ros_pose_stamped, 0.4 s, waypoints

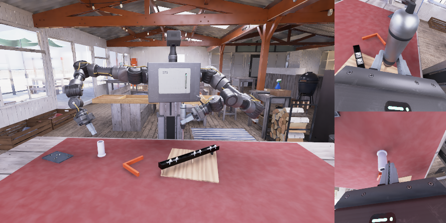R 236 -521 127, 17 47 -86, -93 36 1, 2. L 369 13 224, -8 -88 -48, -100 9 0, 35. Base. Camera 1359 -188 527, -96 11 -24, 11 99 0
right_pose: {position: {x: 0.2358, y: -0.5214, z: 0.1273}, orientation: {x: -0.543, y: 0.798, z: 0.152, w: 0.212}}
right_gripper: {position: 0.0015}
left_pose: {position: {x: 0.3691, y: 0.0130, z: 0.2236}, orientation: {x: 0.581, y: -0.633, z: 0.345, w: 0.379}}
left_gripper: {position: 0.0354}
base: {forward: 0.0000, left: 0.0000, turn_left: 0.000}

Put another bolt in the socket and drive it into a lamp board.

right_pose: {position: {x: 0.2262, y: -0.4789, z: 0.1449}, orientation: {x: -0.712, y: 0.623, z: 0.117, w: 0.303}}
right_gripper: {position: 0.0003}
left_pose: {position: {x: 0.3539, y: -0.0230, z: 0.2285}, orientation: {x: 0.581, y: -0.632, z: 0.345, w: 0.379}}
left_gripper: {position: 0.0005}
base: {forward: 0.0001, left: 0.0001, turn_left: 0.000}
